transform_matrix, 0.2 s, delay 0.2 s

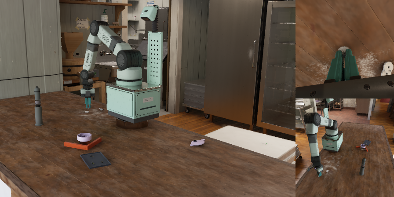R 5 -470 18, 0 0 -100, -85 52 0, 8. Camera 1214 1442 597, -66 -71 -23, -74 68 1
matrix: -0.523 -0.852 0.000 0.005 -0.852 0.523 -0.003 -0.470 0.003 -0.002 -1.000 0.018; gripper: 0.008

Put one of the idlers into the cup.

matrix: -0.523 -0.852 0.000 0.050 -0.852 0.523 -0.004 -0.460 0.003 -0.002 -1.000 0.057; gripper: 0.000
